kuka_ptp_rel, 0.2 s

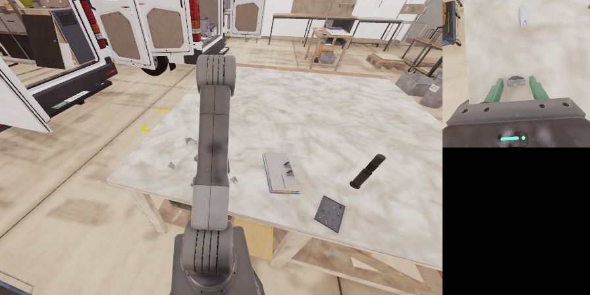R joints 11 52 108 85 35 33, 450 48 16, 33 52 -79, 85 -53 0, 56. Torso joints 448. Base. Camera -86 -11 735, 73 -10 -68, -13 -99 0

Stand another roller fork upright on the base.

PTP_REL {A1 0.06, A2 -0.19, A3 0.11, A4 -0.15, A5 0.03, A6 0.12}
